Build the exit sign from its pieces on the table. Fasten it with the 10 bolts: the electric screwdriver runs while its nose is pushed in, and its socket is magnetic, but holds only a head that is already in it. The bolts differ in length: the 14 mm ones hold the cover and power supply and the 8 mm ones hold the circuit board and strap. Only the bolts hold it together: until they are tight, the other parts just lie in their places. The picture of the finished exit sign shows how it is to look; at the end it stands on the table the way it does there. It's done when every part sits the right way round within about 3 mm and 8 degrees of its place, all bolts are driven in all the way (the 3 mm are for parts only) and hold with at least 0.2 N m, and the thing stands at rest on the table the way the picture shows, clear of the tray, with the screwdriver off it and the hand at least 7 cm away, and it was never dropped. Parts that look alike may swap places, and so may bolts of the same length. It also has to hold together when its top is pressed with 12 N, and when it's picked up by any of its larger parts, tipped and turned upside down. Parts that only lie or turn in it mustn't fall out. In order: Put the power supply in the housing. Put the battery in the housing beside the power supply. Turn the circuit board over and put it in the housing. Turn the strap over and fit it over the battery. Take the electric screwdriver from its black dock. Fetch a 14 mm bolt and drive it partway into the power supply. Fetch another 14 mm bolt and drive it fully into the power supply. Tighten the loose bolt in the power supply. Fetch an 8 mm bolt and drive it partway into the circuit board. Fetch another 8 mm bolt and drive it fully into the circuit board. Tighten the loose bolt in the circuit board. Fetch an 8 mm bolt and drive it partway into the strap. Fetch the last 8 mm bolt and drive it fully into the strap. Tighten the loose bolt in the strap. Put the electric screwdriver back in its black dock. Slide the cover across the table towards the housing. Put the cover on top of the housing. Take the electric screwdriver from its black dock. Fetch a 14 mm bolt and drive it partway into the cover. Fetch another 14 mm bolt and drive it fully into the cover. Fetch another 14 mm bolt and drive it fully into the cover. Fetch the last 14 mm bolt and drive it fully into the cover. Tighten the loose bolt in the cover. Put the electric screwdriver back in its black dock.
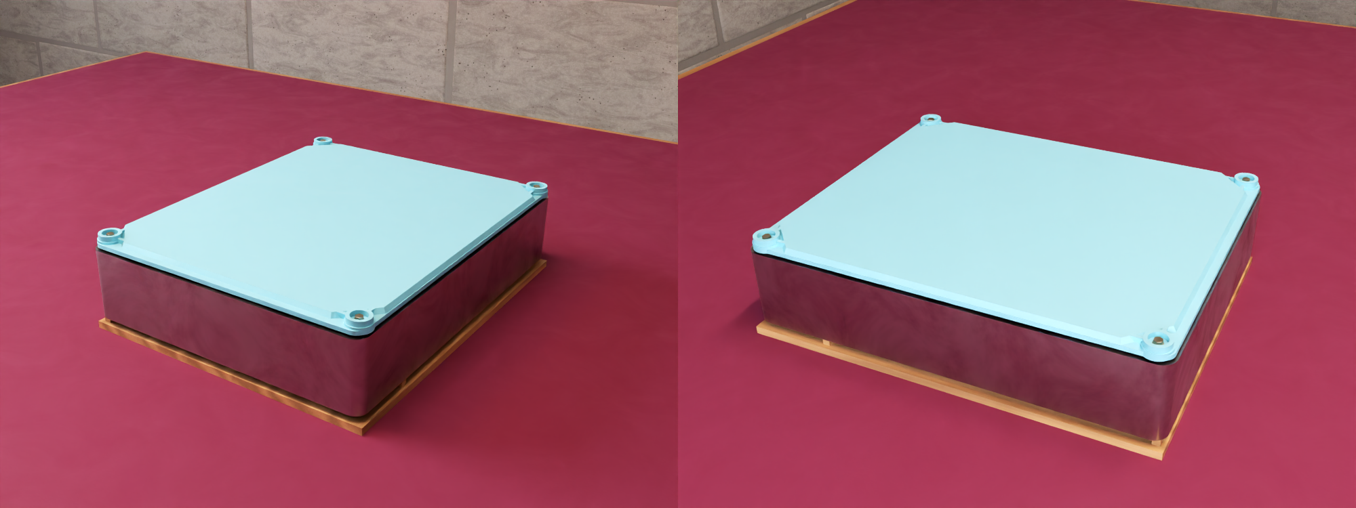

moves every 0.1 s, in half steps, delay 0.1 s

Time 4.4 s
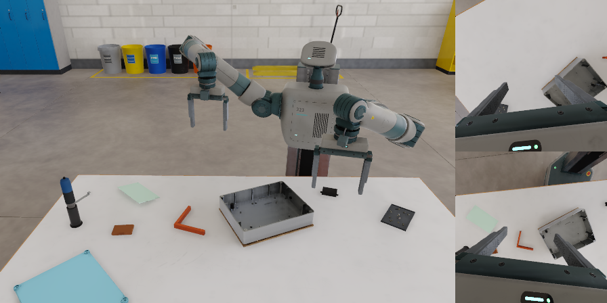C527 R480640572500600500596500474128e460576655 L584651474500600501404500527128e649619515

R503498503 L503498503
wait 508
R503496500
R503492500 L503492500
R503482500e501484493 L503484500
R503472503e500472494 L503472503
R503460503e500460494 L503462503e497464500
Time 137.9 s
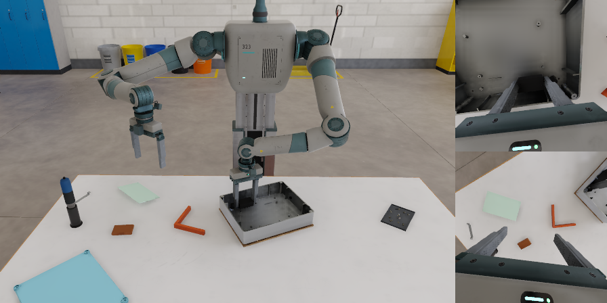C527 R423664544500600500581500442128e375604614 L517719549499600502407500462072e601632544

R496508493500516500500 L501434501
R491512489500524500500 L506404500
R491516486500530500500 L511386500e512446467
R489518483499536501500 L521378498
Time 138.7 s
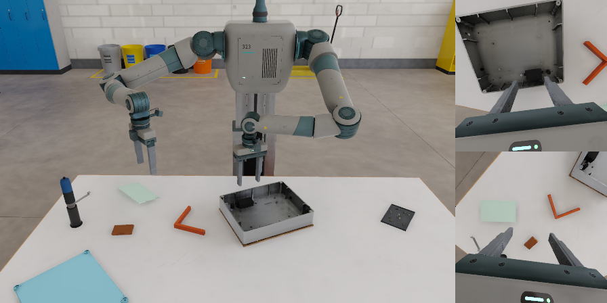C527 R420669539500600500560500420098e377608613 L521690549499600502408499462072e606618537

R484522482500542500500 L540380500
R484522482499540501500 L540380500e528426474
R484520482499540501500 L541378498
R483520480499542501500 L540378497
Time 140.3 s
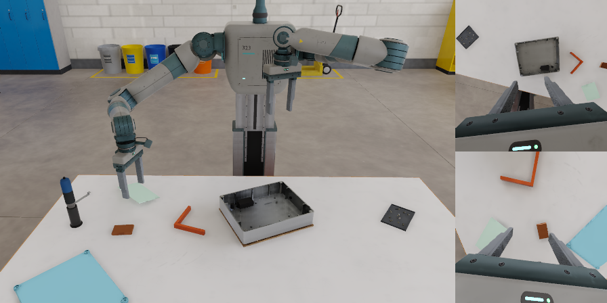C527 R408685525500600501467501406098e385623607 L549613547500600501408500461072e632559532

R487522479499542501500 L630498493
R486522480500542500500 L630498493
R484522482500540500500 L629498492
R484522482500542500500 L630498493
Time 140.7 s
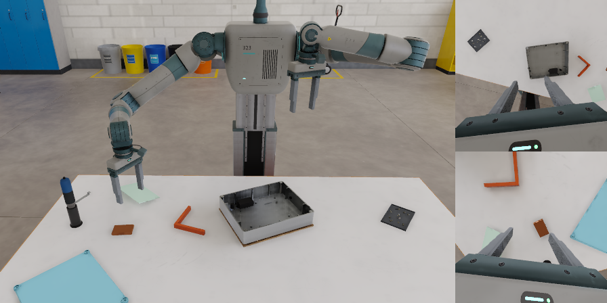C527 R406689522500600500448500415098e388626605 L567612545499600501408499460072e654561543

R483520480499542501500 L630498493
R486520480499542501500 L629500492
R486520480500540503500e530520479 L626502489
R486522480500540503500 L624502491
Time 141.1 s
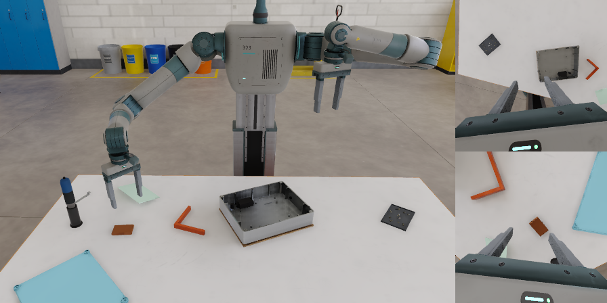C527 R403693518501600500426501432098e391629602 L592612544499600501408499460072e674564559

R487524482500542500500 L620512495
R484524482500542500500 L610536499500498497500
R483522483499542501500 L596560499
R483520480499540501500 L579582497
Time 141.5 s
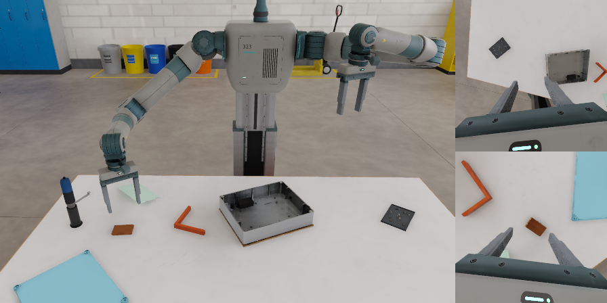C527 R400697514501600501412501452098e395632599 L612614542499600501408499460072e687566577

R484520479499540501500 L566596495
R484520479499540501500 L561604495
R486520483500536500500 L559608497
R489520489500530500500 L559608497
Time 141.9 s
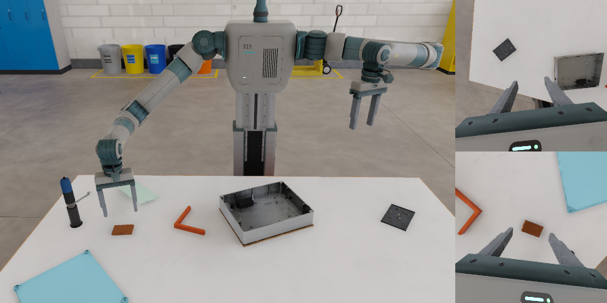C527 R397701510501600500403501474098e399634596 L624629541499600502409500459072e693572589

R490516493499524501500 L559606500
R496516496499516501500 L558604501496498499500
R499514499 L555600501
R500512503 L551588500
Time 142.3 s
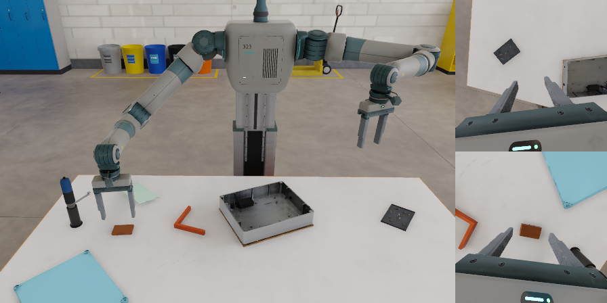C527 R396705509500600500401500490098e401635594 L634648541500600502409500459072e697577598

R500508503 L541572498
R500508503 L528550497
L518532498
R499504501 L511518500
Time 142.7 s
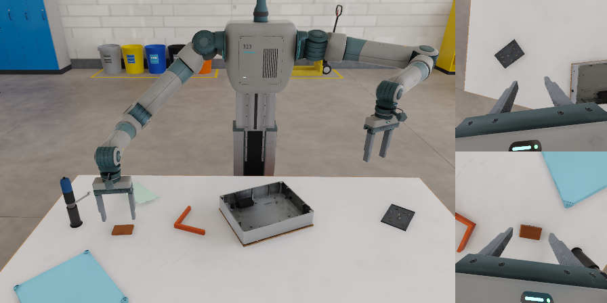C527 R396707509500600500400500491098e402636594 L641661540500600501409500459072e698579602

L507510501
hold
R501498501
L499498501
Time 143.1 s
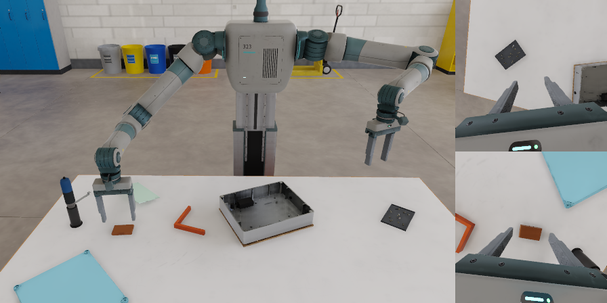C527 R396707508500600500400500491098e402636593 L643664540500600500409500459072e698579603

hold
hold
hold
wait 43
R497508503500502500500
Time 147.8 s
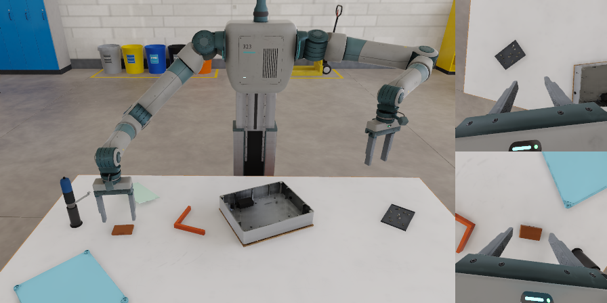C527 R396707508500600500400500491098e402636593 L643664540500600500409500459072e698579603

R496526504500504500500e516514493
R496548504500506500500
R497562506
R497566506500504500500
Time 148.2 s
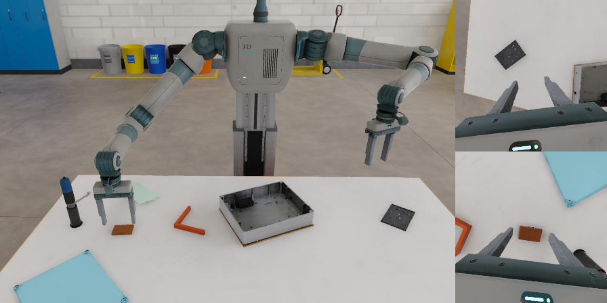C527 R395712509500600500400500493098e403638593 L643664540500600500409500459072e698580603

R497560503
R500548500500502500500
R501534501
R501520501
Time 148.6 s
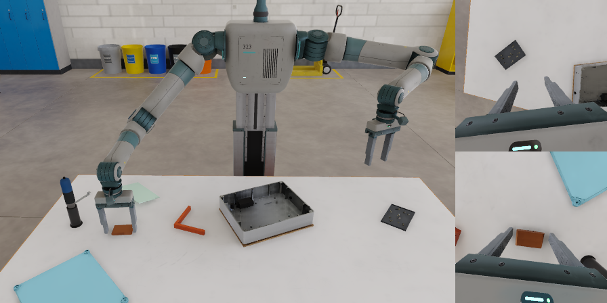C527 R395722509501600501400501495098e407640592 L643664540500600500409500459072e698580603

R500510503
hold
hold
R501500501
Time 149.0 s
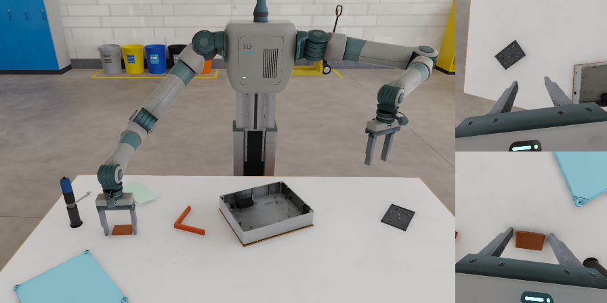C527 R395725509500600501400500495098e408641591 L643664540500600500409500459072e698580603

hold
hold
R499498501
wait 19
R500498503500500500495
hold
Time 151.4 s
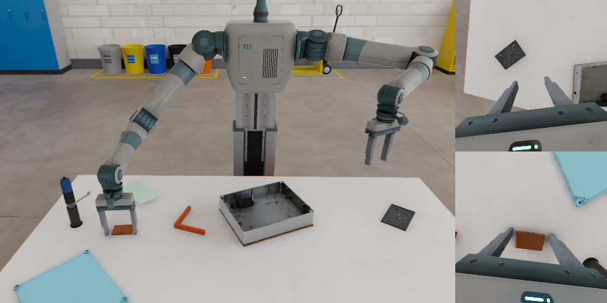C527 R395725509500600501400500495098e408641591 L643664540500600500409500459072e698580603

R500498503500500500495
hold
R500498500500500500495
hold
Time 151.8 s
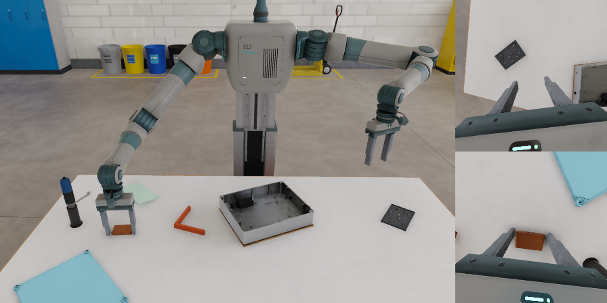C527 R395725509500600501400500495088e408641591 L643664540500600500409500459072e698580603

R500498500500500500495
hold
R500498503500500500495
hold
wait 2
